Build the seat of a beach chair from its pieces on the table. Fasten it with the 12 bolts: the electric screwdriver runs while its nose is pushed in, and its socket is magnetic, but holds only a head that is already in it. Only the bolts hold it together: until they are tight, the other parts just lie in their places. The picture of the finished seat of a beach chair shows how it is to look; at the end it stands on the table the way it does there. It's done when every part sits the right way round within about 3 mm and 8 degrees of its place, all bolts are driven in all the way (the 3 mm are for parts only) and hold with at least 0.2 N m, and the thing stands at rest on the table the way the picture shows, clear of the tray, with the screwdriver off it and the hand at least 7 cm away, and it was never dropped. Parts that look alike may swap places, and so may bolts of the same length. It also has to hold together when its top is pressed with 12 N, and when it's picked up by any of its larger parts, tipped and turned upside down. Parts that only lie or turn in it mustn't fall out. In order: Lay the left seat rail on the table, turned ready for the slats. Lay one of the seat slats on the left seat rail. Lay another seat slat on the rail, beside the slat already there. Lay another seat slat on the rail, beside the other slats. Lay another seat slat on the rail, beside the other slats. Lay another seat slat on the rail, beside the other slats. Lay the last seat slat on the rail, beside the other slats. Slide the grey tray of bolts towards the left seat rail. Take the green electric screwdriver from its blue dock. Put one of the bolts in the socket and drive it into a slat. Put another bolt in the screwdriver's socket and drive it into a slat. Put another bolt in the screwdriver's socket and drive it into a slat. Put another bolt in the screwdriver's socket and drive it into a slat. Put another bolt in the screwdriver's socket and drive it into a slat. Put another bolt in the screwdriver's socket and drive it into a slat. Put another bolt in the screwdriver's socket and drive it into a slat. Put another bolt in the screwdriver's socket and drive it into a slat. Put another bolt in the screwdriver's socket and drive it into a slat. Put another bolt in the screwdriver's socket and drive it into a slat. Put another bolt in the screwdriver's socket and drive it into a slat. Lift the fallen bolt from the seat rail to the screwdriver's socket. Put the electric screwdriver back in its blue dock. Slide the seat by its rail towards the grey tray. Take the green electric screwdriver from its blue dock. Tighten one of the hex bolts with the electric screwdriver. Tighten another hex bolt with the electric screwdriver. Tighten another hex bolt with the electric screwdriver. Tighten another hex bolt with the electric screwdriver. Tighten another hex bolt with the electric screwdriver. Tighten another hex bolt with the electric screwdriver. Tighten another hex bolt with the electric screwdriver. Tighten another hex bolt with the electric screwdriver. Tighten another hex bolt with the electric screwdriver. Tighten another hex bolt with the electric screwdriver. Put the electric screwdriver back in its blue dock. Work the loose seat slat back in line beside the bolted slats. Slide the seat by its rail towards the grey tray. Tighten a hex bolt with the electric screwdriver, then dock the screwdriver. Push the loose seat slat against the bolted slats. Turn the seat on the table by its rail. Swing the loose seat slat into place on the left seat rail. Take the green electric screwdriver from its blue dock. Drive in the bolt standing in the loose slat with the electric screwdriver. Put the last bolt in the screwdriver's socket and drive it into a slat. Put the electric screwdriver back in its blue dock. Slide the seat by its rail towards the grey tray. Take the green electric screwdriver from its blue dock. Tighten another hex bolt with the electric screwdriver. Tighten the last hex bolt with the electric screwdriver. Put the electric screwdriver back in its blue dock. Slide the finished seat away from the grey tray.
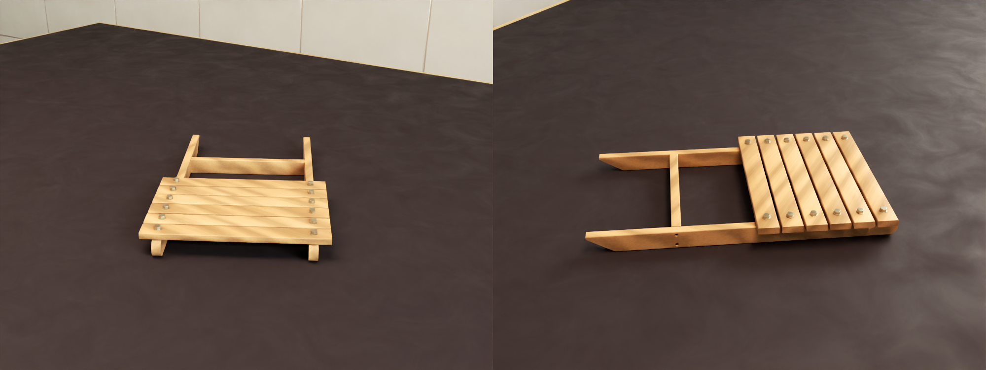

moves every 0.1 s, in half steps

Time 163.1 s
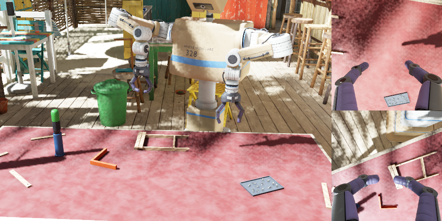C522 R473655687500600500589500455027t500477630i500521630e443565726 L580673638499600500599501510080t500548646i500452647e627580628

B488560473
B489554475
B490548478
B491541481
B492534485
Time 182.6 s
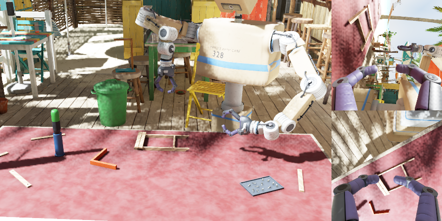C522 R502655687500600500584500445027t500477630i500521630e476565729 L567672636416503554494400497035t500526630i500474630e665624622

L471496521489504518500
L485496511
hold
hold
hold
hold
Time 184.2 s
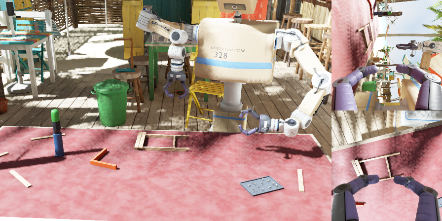C522 R516655664500600500596500472027t500477630i500521630e479565700 L591672635404501528500400500035t500526630i500474630e685627646

B496494581
B496494583
B496494583
B495495582
B495495579
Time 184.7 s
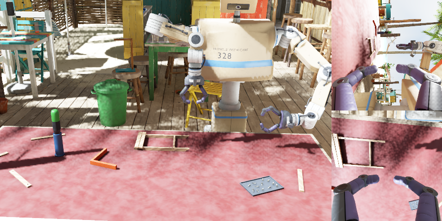C522 R537655646500600500600500502027t500477630i500521630e491565669 L617672640400501498499400500035t500526630i500474630e704627679

B496495577
B497495573
B497495565
B497496557
B497497549
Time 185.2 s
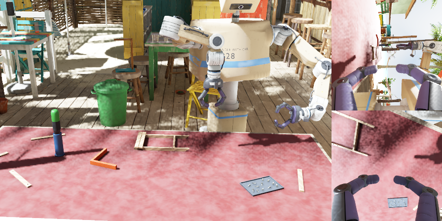C522 R557655636500600500597500526027t500477630i500521630e508565647 L636672650403501475499400500035t500526630i500474630e712627709

B498498539
B498498529
B499499518
B500499509
B500500507
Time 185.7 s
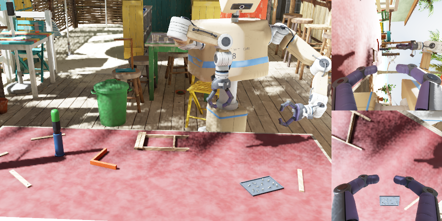C522 R565655634500600500594500533027t500477630i500521630e515565639 L642672654406500467500400500035t500526630i500474630e713627721

B501500513
B502500524
B503499535
B503500544
B504500553
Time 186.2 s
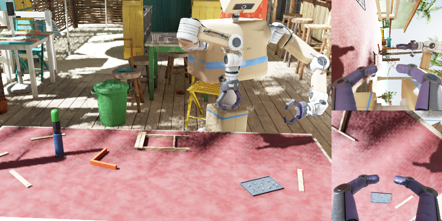C522 R577655631500600500590500544027t500477630i500521630e526565631 L651672659410501456499400500035t500526630i500474630e714627732

B505500561
B506500568
B506500574
B506500578
B506500582
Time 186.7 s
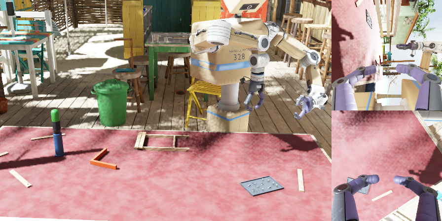C522 R606655628500600500575500566027t500477630i500521630e555565616 L671672675425501434500400500035t500526630i500474630e712627760

B507500583
B507500583
B506500583
B506500580
B506500575
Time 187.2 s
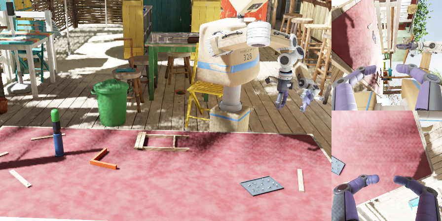C522 R638655634500600500553500585027t500477630i500521630e593565607 L686672697447501415500400500035t500526630i500474630e701627792

B506500571
B505500564
B504500557
B504500548
B503499537
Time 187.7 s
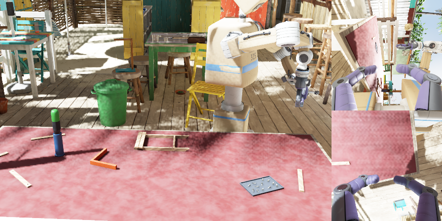C522 R659655644500600500534500594027t500477630i500521630e623565608 L693672716466500406500400500035t500526630i500474630e687627812

B502499528
B501500517
hold
hold
hold
hold
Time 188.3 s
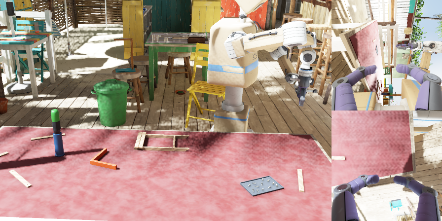C522 R663655646500600500530500595027t500477630i500521630e630565610 L694672719470500405500400500035t500526630i500474630e683627817

hold
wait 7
Lt500501501i500499501
Lt500512506i500488507
Lt500537510i500462512
Lt500559502i500438504
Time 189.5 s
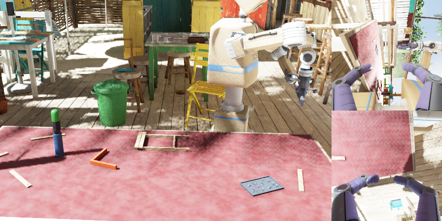C522 R663655646500600500530500595027t500477630i500521630e630565609 L694672719470500405500400500080t500549640i500452641e683627816

Lt500560491i500441494
Li500457485
Lt500518490
Lt500507495i500491494
hold
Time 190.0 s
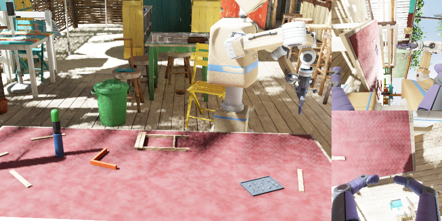C522 R663655646500600500530500595027t500477630i500521630e630565609 L694672719470500405500400500126t500601626i500399630e683627816

Li500497498
R496498498
R492504482500506500500
R485510458500516500500
R480518433500528500500
R477524416500538500500t500501500
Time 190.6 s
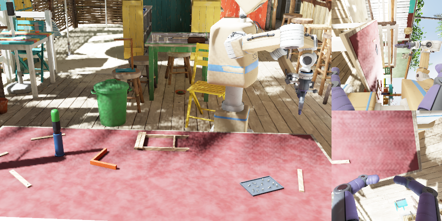C522 R662656640500600500537500593027t500477630i500521630e625567604 L694672719470500405500400500126t500601626i500398628e683627816

R477528405500548500500
R476526403499554498500
R475526401497560499500e445522465
R472524403497564499500
R475524406497566499500
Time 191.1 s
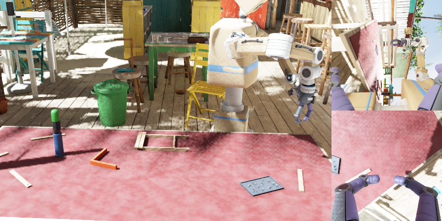C522 R655665612500600500579500561026t500478630i500521630e610574594 L694672719470501405500400499126t500601626i500398628e683627817

R476524407500566500500
R475526406500568500500
R475524408497564499500
R475528408497560499500e482516492
R475536408497558499500
